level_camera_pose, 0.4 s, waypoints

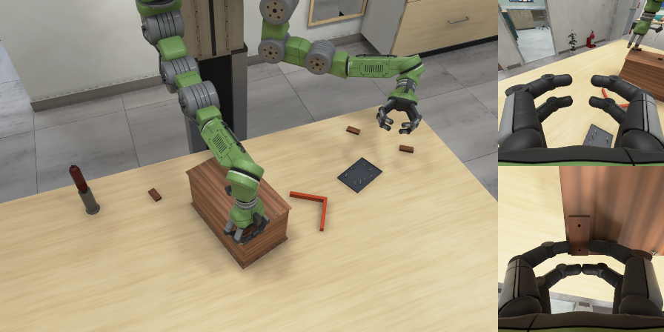R 1 1046 633, 3 100 -6, 78 1 62, 19, tips 18 -19 131, 18 16 130, -18 8 127, -18 -7 126. L 463 936 949, -33 26 -91, -94 0 35, 24, tips 18 20 130, 18 -20 130, -18 -20 131, -18 20 130. Base. Camera 1988, 0 76 65, 100 0 0
R500761408503600494578501562019t500500500i500500500m500500500r500500500 L616734487467526409406500535024t500500500i500500500m500500500r500500500 B500500500

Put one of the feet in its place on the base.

R500762409503600494578501562003t500509497i500487495m500497500r500503500 L616734487467526409406500534024m500499500
